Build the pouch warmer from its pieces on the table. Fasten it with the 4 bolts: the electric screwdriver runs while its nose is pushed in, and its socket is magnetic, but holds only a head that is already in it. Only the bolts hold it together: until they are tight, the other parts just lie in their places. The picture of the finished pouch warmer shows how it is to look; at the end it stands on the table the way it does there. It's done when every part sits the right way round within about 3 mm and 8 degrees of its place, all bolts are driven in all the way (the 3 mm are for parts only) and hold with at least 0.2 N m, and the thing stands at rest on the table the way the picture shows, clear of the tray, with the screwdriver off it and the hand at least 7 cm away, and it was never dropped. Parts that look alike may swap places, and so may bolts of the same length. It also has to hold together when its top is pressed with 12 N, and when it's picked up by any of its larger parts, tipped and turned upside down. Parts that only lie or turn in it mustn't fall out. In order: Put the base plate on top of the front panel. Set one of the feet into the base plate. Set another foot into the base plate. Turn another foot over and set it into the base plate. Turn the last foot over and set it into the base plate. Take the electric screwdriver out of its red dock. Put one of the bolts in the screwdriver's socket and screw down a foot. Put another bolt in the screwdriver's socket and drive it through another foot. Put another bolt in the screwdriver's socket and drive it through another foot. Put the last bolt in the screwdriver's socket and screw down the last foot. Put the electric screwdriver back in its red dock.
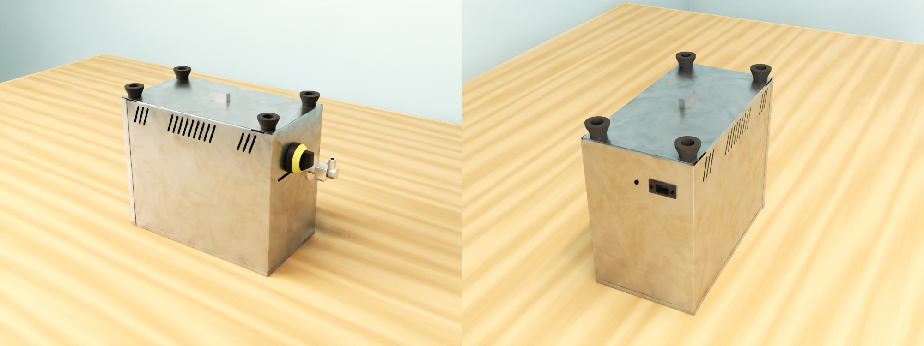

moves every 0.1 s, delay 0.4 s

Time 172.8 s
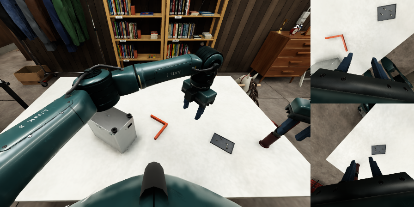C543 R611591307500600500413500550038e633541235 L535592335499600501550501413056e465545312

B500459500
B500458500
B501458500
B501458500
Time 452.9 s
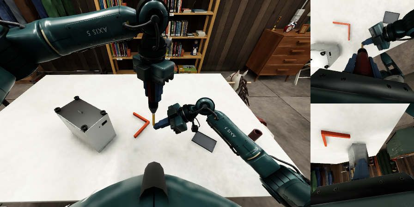C543 R498608329417556500500499400000e588601274 L497566329499600501573501431033e425524312

hold
hold
hold
hold
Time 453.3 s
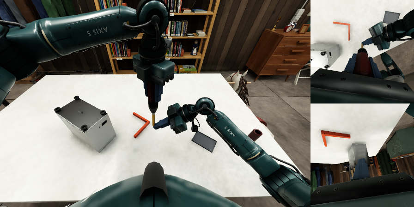C543 R498608329417556500500499400000e588601274 L497566329499600501573501431033e425524312

hold
hold
hold
L500500500
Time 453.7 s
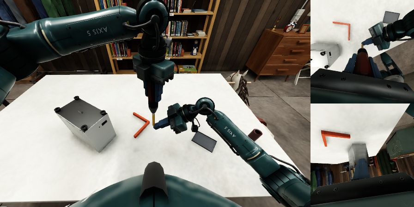C543 R498608329417556500500499400000e588601274 L497566329499600501573501431033e425524312

L501499500
R500500500500500500514
R500500500500500500512
hold
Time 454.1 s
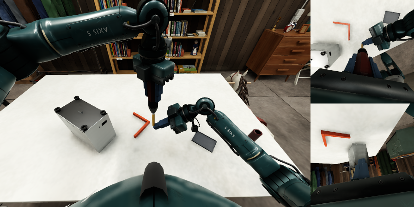C543 R498608329417556500500499400000e588601274 L497566329499600501573501431033e425524312

hold
hold
hold
hold
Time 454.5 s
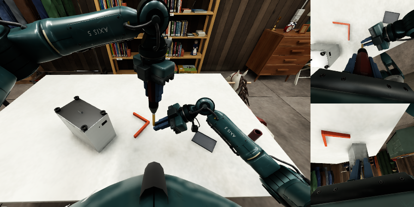C543 R498608329417556500500499400012e588601274 L497566329499600501573501431033e425524312

hold
hold
hold
hold
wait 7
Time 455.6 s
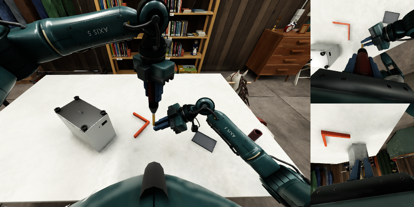C543 R498608329417556500500499400012e588601274 L497566329499600500573501431033e425524312

hold
hold
hold
hold
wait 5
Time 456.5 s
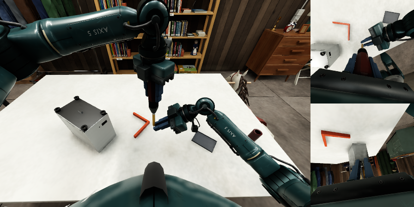C543 R498608329417556500500499400012e588601274 L497566329499600500573501431033e425524312

hold
hold
hold
hold
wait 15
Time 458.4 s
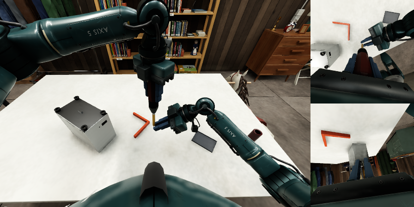C543 R498608329417556500500499400012e588601274 L497566329499600500573501431033e425524312

hold
hold
hold
hold
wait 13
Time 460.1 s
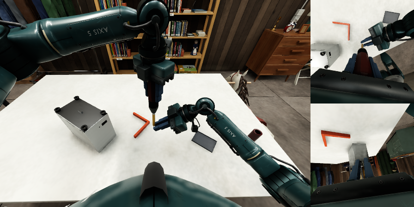C543 R498608329417556500500499400012e588601274 L497566329499600500573501431033e425524312

hold
hold
hold
hold
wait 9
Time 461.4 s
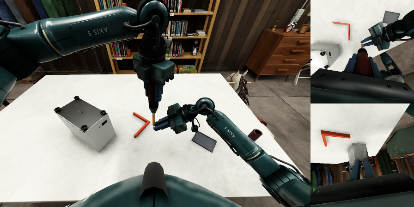C543 R498608329417556500500499400012e588601274 L497566329499600500573501431033e425524312

L500498500
R507496500 L499491500
R516490500500500499500 L498481501
R525486499500500494500e514490502 L487479506
R530485498500500488500 L471486512
R532487498500500484500 L458493518e468492488
